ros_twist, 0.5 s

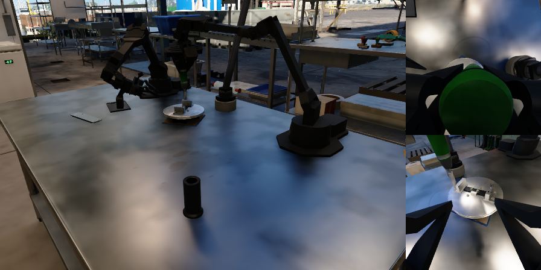R 320 -75 119, -77 44 -46, 50 87 -2, 64. L 184 -69 196, -13 -30 -94, -94 34 2, 30. Camera 915 945 438, -58 -71 -40, -77 64 -3

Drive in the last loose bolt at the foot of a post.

right_twist: {linear: {x: 0.000, y: 0.000, z: 0.000}, angular: {x: 0.00, y: 0.00, z: 0.00}}
right_gripper: {position: 0.064}
left_twist: {linear: {x: -0.013, y: 0.020, z: 0.045}, angular: {x: -0.02, y: -0.01, z: -0.01}}
left_gripper: {position: 0.019}
